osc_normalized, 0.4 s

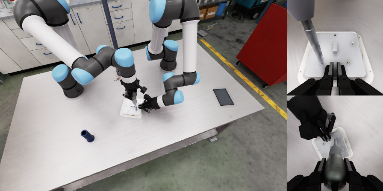R 421 -2 207, 0 3 -100, 64 -77 -2, 34. L 412 45 37, -39 -73 -57, -88 48 -1, 6. Camera 871 -69 829, -56 16 -81, 33 94 -4

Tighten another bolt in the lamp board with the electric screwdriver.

[-0.001, 0.002, -0.025, 0.000, 0.000, 0.000, 0.53, -0.005, 0.000, 0.006, 0.000, 0.000, 0.000, 0.81]
